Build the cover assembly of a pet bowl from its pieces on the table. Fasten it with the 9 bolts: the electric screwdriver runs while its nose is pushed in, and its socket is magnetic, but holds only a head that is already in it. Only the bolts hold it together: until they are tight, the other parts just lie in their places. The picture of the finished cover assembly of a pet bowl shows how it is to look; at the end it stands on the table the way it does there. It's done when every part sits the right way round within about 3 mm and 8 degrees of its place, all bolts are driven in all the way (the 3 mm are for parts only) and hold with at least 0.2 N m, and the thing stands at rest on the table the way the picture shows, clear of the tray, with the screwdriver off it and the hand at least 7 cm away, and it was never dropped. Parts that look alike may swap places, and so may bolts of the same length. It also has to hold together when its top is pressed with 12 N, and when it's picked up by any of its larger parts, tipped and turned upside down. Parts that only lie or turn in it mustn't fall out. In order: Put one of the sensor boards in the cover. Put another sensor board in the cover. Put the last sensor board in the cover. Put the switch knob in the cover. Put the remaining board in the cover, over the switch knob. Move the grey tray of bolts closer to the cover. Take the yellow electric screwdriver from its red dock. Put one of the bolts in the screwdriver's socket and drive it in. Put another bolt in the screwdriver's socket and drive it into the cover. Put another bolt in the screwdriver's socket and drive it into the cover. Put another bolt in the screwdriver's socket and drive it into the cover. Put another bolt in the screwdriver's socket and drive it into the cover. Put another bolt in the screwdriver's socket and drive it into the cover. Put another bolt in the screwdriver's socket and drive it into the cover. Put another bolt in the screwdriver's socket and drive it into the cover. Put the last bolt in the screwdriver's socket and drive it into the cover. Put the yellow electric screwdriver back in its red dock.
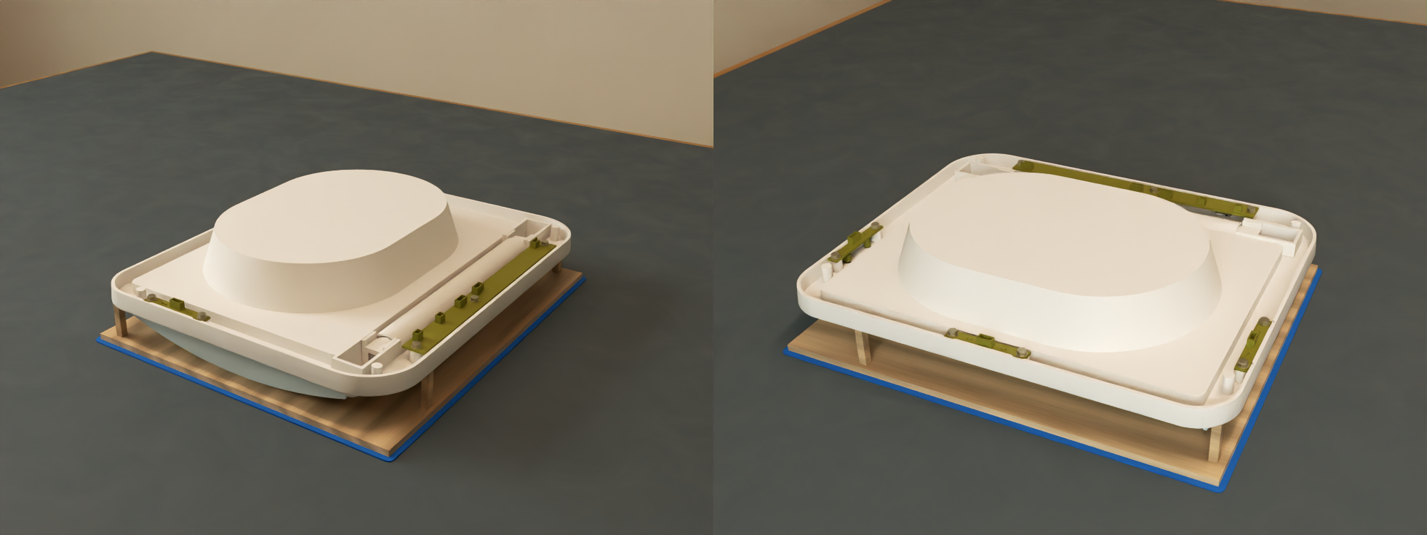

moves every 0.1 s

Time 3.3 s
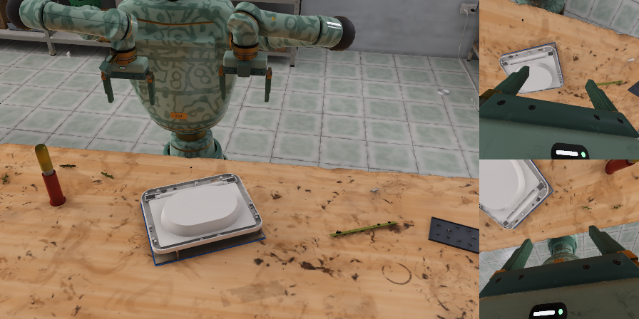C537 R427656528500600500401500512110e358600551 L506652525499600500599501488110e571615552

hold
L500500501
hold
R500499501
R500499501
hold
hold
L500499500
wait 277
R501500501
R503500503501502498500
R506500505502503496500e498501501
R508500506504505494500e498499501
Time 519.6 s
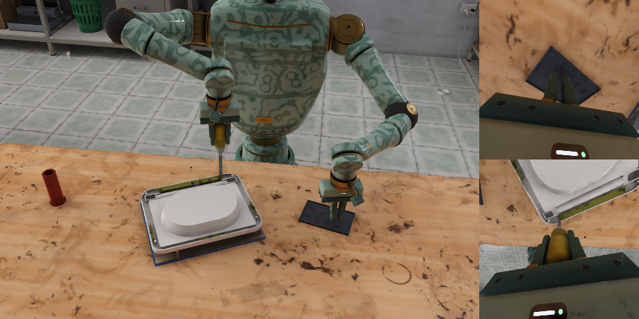C537 R489688523500600500401500486033e424607544 L572726484501600500400501494010e623672535

R500504502
hold
hold
R499504501
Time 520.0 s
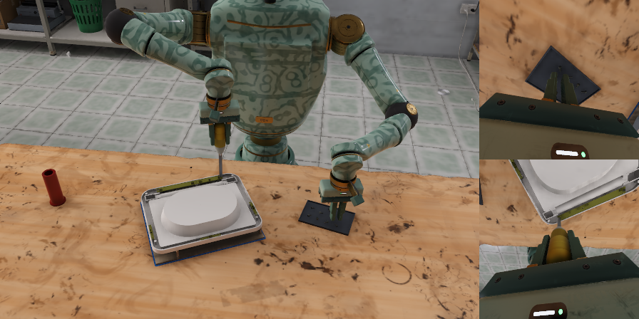C537 R488688523500600499401500486033e424607544 L572726484501600500400501494010e623672535

R499504500
hold
R500504500
hold
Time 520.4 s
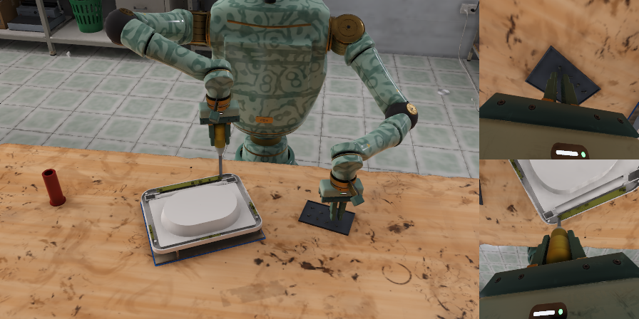C537 R488688523500600500401500486033e424607544 L572726484501600500400501494010e623672535

hold
R500504501
hold
hold
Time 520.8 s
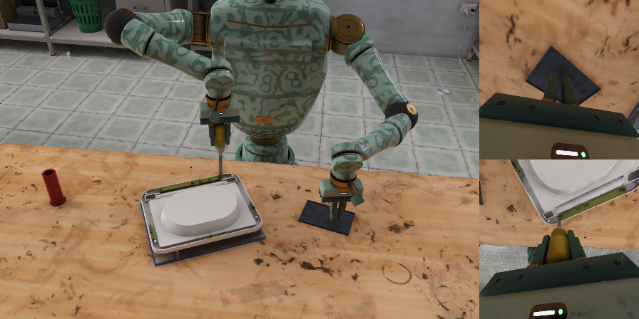C537 R488688523500600500401500486033e424607544 L572726484501600500400501494010e623672535

hold
hold
R500504501
hold
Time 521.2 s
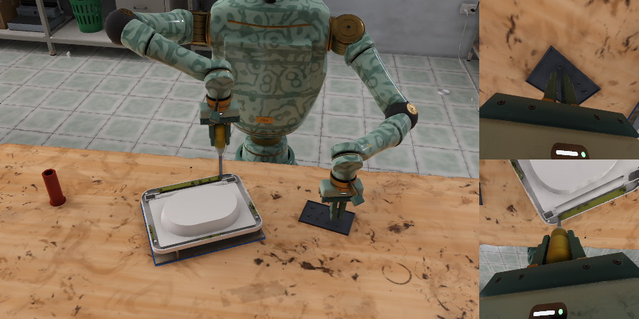C537 R488688523500600500401500486033e424608544 L572726484501600500400501494010e623672535

hold
hold
hold
hold
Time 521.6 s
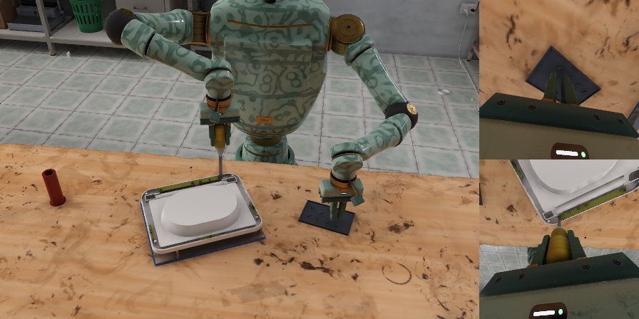C537 R488689523500600500401500486033e424608544 L572726484501600500400501494010e623672535

hold
hold
hold
hold
